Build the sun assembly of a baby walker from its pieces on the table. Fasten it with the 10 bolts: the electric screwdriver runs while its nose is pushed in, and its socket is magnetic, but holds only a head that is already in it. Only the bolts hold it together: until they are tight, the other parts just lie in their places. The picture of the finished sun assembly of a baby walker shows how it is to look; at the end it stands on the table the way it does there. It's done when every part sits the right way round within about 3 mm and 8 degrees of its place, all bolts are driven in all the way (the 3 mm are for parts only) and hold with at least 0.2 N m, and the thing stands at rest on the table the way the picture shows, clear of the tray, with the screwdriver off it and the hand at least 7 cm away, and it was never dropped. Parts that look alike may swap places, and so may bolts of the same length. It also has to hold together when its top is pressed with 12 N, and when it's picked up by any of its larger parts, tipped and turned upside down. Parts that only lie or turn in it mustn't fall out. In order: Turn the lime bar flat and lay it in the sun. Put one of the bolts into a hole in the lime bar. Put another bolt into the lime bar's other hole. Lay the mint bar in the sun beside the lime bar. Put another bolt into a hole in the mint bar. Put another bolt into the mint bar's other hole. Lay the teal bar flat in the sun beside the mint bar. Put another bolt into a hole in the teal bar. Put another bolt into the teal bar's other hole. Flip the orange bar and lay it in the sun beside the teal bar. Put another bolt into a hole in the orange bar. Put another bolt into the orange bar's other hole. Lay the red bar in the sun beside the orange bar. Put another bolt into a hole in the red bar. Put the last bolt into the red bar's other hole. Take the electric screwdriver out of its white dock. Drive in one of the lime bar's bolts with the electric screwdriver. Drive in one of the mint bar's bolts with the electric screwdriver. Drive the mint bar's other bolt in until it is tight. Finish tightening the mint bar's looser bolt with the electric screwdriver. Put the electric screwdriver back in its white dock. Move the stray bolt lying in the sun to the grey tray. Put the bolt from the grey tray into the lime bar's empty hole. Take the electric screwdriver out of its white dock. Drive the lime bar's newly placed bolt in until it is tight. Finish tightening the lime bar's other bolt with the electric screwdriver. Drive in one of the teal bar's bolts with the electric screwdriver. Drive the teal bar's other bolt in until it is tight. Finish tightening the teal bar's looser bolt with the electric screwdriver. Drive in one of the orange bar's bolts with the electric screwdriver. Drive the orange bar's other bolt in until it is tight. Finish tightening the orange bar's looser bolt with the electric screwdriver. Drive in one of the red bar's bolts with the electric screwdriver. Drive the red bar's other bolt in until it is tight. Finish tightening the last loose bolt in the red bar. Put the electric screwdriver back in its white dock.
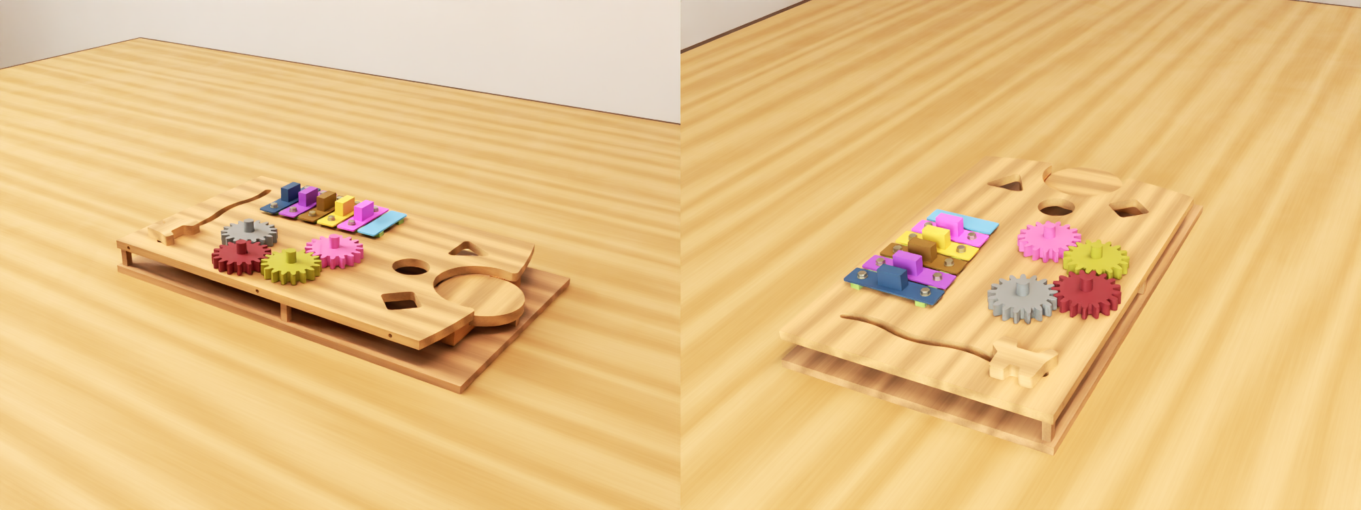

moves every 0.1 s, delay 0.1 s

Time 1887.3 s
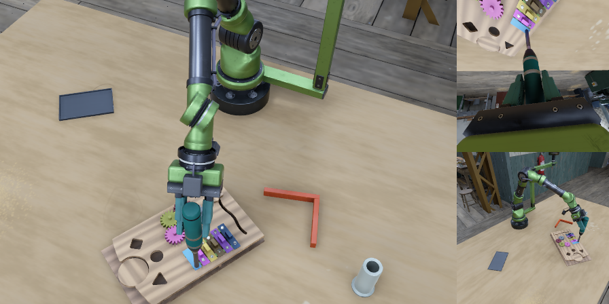C550 R481699368492582444599500486037e488623473

hold
hold
hold
R500500500
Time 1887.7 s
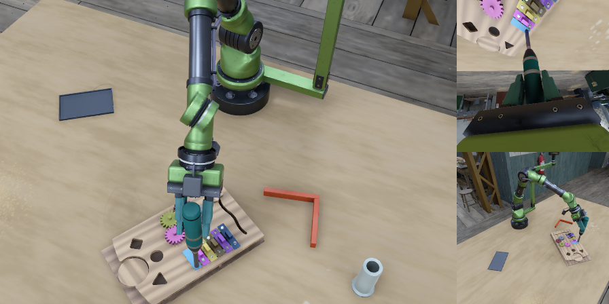C550 R481699368492582444599500486037e488623473

R500494500
R500489500500502500500
R502489501499507500500
R504494503500513500500
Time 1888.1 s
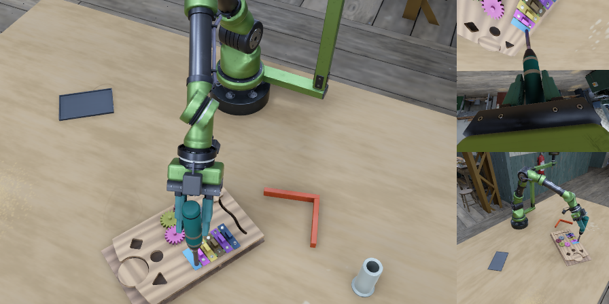C550 R481697369492583444599500485037e489622473

R505497505500516500500
R505497506499517500500
R505499505499516500500
R503501503500513500500
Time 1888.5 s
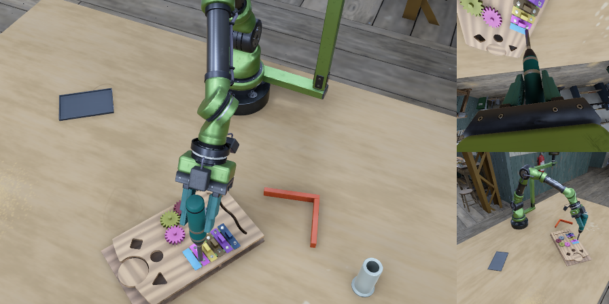C550 R483696371480583448593499463037e497620474

R501502502500510500500
R500502501500507500500
R500501500500504500500
R500501500
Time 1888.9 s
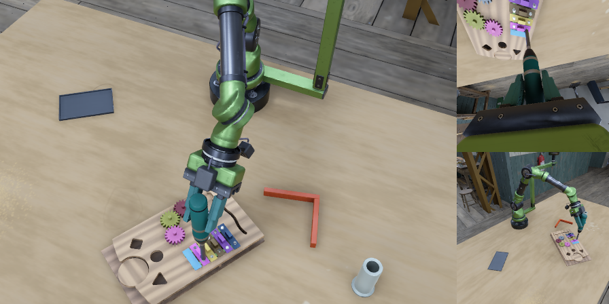C550 R483697372472583451586499449037e500621472

R500501500500501500500
R500501500
hold
R500500501500498500500
